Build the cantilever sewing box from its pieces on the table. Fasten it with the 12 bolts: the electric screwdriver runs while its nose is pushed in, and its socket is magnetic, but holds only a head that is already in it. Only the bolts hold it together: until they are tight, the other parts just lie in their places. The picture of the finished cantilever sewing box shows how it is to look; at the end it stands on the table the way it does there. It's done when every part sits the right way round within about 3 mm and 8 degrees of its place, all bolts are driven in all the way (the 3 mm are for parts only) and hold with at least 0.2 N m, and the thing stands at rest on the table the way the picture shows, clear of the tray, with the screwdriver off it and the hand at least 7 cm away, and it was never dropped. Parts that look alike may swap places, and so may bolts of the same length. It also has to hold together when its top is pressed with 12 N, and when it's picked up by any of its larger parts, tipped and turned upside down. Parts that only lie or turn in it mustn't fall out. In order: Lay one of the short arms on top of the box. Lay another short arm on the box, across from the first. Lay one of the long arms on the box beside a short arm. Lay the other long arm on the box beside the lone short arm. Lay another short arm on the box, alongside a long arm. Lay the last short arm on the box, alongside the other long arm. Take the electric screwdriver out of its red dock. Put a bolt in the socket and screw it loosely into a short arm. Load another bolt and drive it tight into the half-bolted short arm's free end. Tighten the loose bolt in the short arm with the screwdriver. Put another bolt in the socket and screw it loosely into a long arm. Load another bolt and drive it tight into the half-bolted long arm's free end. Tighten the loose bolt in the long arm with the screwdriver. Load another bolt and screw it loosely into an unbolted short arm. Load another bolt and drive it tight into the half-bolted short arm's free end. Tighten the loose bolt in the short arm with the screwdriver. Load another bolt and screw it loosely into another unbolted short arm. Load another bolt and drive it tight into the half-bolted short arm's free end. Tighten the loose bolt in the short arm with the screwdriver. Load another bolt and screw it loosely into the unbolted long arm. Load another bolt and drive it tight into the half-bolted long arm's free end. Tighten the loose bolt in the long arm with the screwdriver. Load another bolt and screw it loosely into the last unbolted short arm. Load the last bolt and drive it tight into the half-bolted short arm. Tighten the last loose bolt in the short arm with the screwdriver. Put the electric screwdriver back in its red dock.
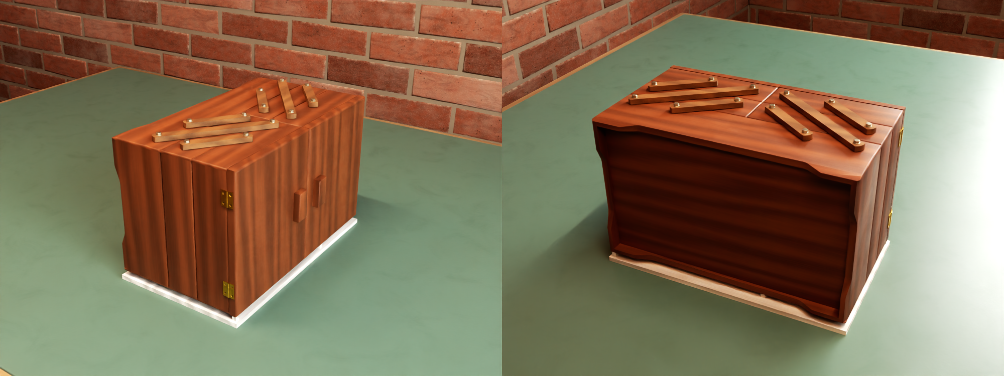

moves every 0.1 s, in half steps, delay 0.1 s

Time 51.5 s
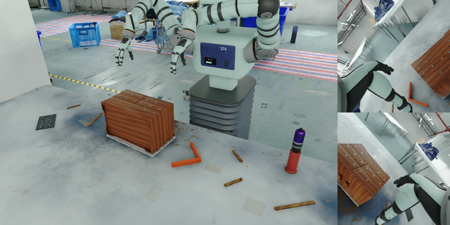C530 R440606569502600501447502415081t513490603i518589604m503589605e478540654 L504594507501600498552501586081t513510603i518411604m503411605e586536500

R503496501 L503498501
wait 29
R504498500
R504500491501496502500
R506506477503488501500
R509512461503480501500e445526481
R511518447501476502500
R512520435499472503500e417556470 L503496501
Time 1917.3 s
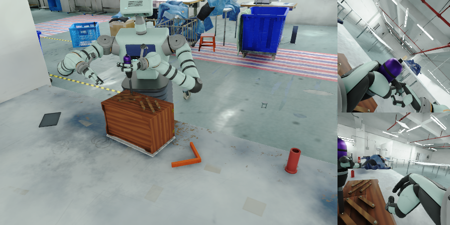C530 R417620528569572494517476405005t515527590i515552591m506536562e343625608 L435600538401493485485495599000t511462596i517473598m505463569e529649587

hold
Li504519484
hold
hold
Li504518486
hold
hold
Li504519484
hold
hold
Li504518486
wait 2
L502502502
L502504502i504519484
L502504502
L502504502i504518485
Le502502504
hold
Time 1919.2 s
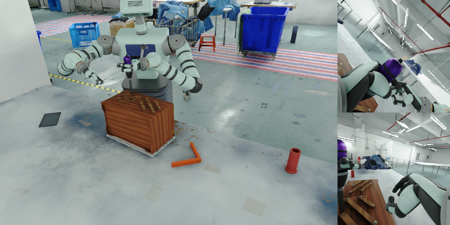C530 R417620528569572494517476405005t515527590i515552591m506536562e343625608 L435601539401493485485495599000t511462597i517474597m505463569e530650588

hold
Li503517487
hold
hold
Li504519485
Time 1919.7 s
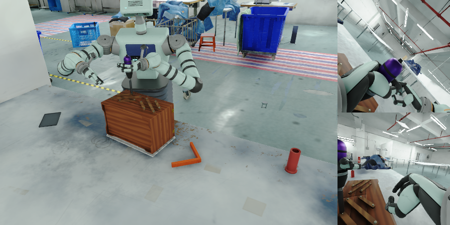C530 R417620528569572494517476405005t515527590i515552591m506536562e343625608 L435601538401493485485495599000t511462596i517473598m505463569e530649588

Li504519484
hold
hold
Li504518485
Li504517486
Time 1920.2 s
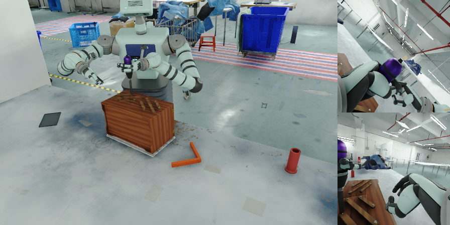C530 R417620528569572494517476405005t515527590i515552591m506536562e343625608 L435601538401493485485495599000t511462597i517474597m505463569e530650588

hold
hold
hold
Li503517487
hold
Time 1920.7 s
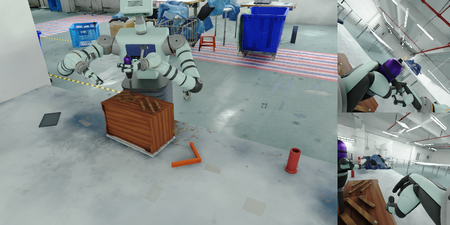C530 R417620528569572494517476405005t515527590i515552591m506536562e343625608 L435601538401493485485495599000t511462597i517474597m505463569e530650588

hold
Li504519485
hold
hold
L500502502
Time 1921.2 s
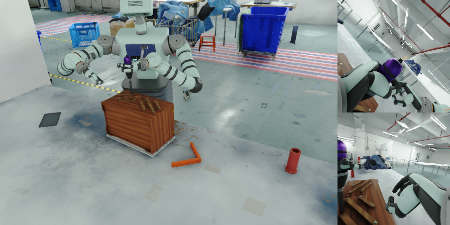C530 R417620528569572494517476405005t515527590i515552591m506536562e343625608 L435601538401493485485495599000t511462596i517473598m505463569e530650588

L500504502
hold
L502504502
hold
hold
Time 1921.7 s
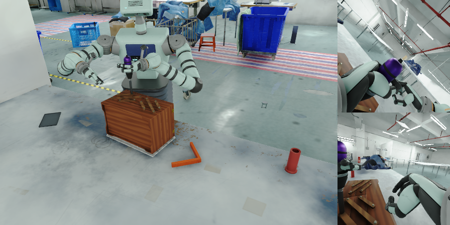C530 R417620528569572494517476405005t515527590i515552591m506536562e343625608 L435602539401493485485495599000t511462597i517473598m505463569e530650588

L500502502
hold
hold
L502502502
hold
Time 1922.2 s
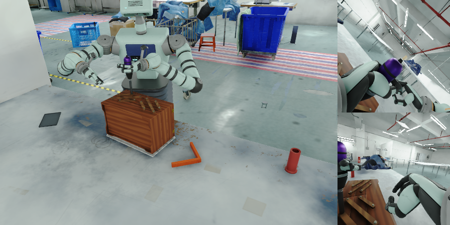C530 R417620528569572494517476405005t515527590i515552591m506536562e343625608 L435602539401493485485495599000t511462597i517473597m505463569e530650588

Li504518486
hold
hold
L500502502i504519484
hold
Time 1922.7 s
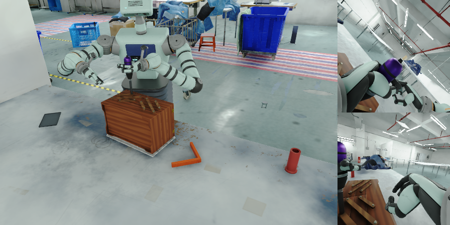C530 R417620528569572494517476405005t515527590i515552591m506536562e343625608 L435602539401493485485495599000t511462596i517473598m505463569e530650588

hold
L502502502i504518486
hold
hold
L502504502i504519484
